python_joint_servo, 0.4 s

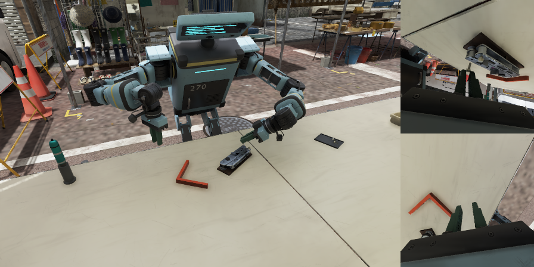R joints 103 68 -67 117 88 -99 108, 447 -347 893, 0 -1 -100, -87 -49 1, 24. L joints 99 27 -75 77 120 -81 99, 496 36 837, -46 -63 -63, 82 -57 -2, 8. Torso joints 356. Base. Camera 1265 -419 1413, -81 26 -52, 32 95 -3
right.servo_j([1.806, 1.184, -1.168, 2.039, 1.527, -1.734, 1.880])
right.gripper.move(0.024)
left.servo_j([1.723, 0.465, -1.307, 1.346, 2.099, -1.417, 1.732])
left.gripper.move(0.008)
torso.move(0.356)
base.move(0.000, 0.000, 0.000)

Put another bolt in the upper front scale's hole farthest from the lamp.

right.servo_j([1.806, 1.185, -1.168, 2.039, 1.527, -1.733, 1.880])
left.servo_j([1.716, 0.455, -1.310, 1.331, 2.090, -1.413, 1.721])
left.gripper.move(0.000)
